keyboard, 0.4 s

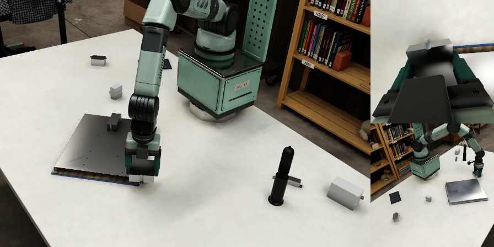R -69 858 984, 0 100 -1, -100 0 1, 74. Camera 1687, 4 57 82, 100 -7 0

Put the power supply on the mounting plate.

> a49 f1 w58 e5 x10
